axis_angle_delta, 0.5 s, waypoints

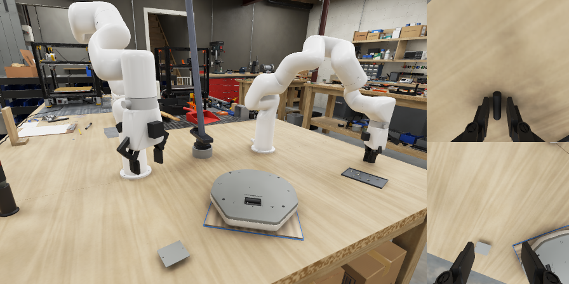R 391 -330 191, 0 0 -100, -50 87 0, 72. L 398 703 28, 0 0 -100, 85 -53 0, 28. Camera 978 -419 456, -84 41 -34, 43 90 2

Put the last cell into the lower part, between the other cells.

right position: 0.0 0.0 0.0
left position: -0.1 0.0 0.0; gripper: 0.0
